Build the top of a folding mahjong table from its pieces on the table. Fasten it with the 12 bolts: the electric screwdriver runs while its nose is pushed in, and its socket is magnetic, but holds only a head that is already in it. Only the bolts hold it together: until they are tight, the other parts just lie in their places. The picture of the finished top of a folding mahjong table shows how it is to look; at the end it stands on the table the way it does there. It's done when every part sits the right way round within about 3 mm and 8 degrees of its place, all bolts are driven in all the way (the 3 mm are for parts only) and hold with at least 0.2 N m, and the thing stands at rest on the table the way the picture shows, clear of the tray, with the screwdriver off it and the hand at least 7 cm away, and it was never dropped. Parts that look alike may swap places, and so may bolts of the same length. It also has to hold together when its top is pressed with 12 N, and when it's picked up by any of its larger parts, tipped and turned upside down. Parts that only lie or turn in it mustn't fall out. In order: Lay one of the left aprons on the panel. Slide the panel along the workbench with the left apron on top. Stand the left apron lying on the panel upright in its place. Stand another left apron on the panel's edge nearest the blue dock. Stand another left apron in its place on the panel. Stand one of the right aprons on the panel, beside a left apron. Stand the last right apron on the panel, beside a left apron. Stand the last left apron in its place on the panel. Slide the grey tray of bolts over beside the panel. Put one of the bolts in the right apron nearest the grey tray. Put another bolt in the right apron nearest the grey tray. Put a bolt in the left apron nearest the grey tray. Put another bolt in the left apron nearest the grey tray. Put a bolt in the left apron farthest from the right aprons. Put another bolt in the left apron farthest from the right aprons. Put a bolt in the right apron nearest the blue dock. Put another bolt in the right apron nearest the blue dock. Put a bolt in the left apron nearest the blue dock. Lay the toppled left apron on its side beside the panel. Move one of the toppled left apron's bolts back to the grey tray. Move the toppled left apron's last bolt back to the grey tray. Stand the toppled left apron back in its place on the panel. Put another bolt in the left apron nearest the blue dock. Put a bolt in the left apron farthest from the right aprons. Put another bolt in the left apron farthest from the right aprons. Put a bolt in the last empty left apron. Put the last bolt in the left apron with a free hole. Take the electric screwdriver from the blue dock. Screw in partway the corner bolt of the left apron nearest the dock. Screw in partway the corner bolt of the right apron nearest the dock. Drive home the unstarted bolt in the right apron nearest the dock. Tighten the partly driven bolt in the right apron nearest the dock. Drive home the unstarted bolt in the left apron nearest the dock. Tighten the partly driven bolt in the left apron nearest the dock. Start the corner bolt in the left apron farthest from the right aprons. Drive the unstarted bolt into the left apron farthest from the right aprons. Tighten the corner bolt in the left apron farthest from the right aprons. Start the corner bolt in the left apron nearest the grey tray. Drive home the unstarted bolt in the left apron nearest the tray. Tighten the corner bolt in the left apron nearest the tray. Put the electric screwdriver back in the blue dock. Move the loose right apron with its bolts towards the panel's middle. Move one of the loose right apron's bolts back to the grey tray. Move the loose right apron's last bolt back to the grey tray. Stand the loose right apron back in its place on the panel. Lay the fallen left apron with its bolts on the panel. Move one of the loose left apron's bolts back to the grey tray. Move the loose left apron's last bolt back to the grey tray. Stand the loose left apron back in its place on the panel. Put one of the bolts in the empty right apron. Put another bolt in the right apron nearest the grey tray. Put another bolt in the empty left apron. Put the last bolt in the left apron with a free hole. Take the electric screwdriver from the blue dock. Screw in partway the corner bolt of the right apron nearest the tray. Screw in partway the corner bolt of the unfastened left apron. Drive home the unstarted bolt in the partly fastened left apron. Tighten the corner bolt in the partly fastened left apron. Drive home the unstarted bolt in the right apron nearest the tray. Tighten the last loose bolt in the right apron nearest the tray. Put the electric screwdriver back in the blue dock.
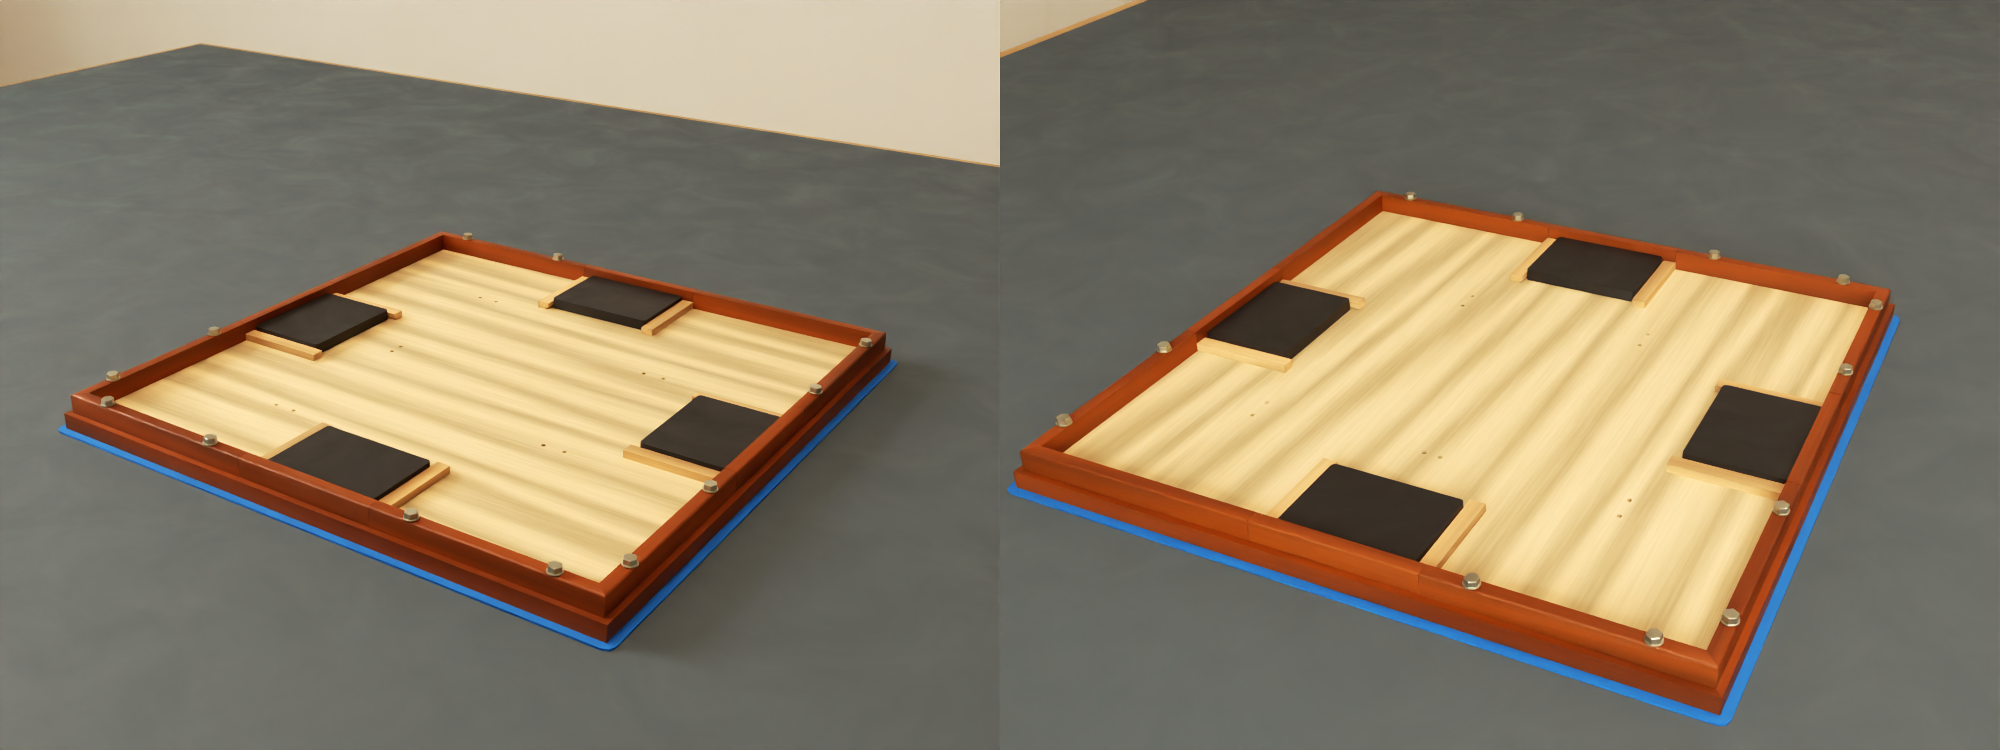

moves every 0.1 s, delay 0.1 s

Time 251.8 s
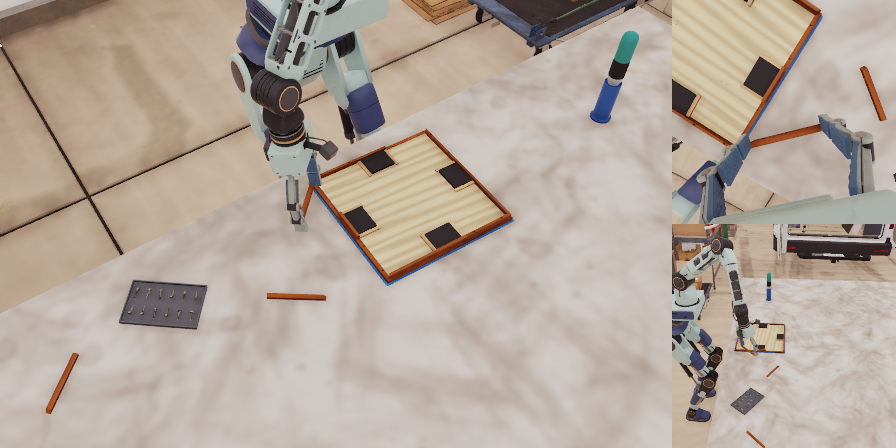C551 R490759474520598496484500401113e502623529

R549492523499490485500
R549494521499489484500
R546497519500489483500
R541500516501489483500
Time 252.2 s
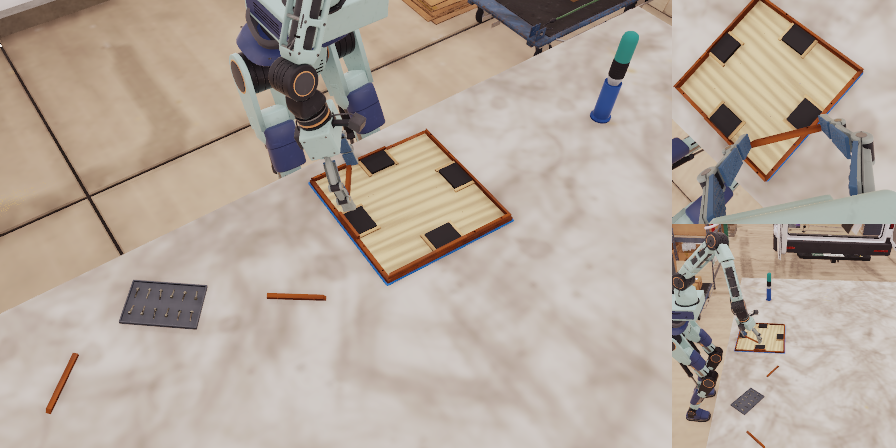C551 R511756484541591499499499400113e498619531

R530502511501491486500
R517503506501494491500
R507502503
R503501501500500498500
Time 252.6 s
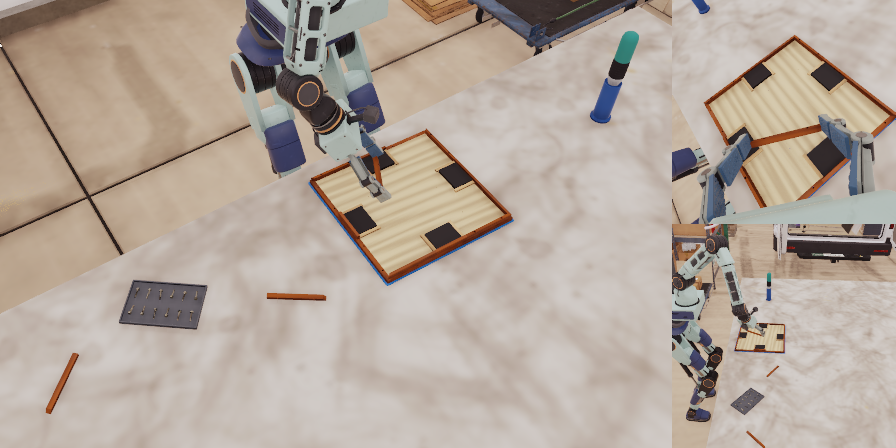C551 R521756488555584506510500401113e495622528

hold
hold
hold
B500498500
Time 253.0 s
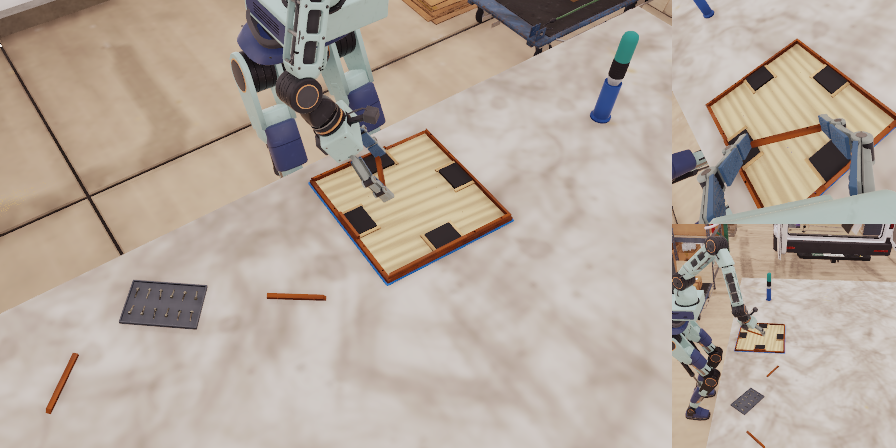C551 R522757488556583506510500401113e495623527

B500495500
B500491500
B500488500
B500484500
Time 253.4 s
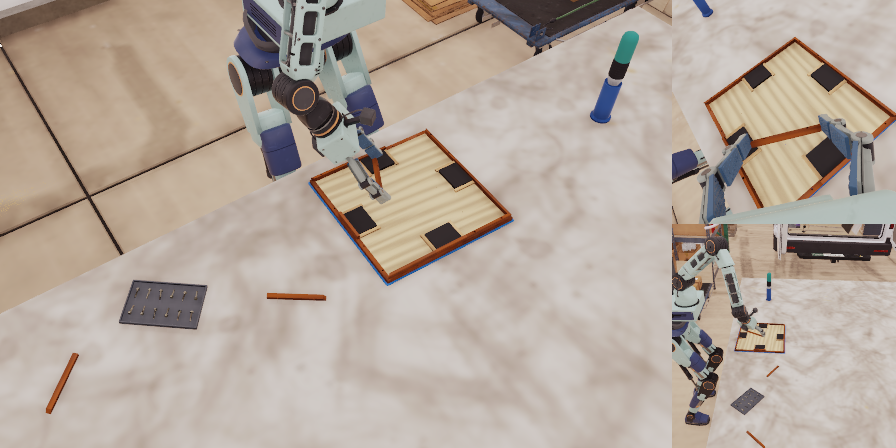C551 R519757487556583506510500401113e492623525

B500480500
B500477500
B500474500
B500472500
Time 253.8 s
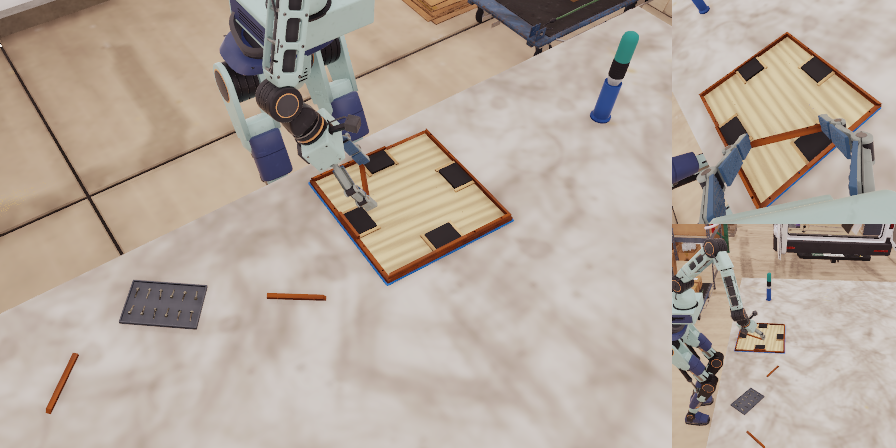C551 R511757481556583506510500401113e484623520

B500469500
B500467500
B500465500
B500463500
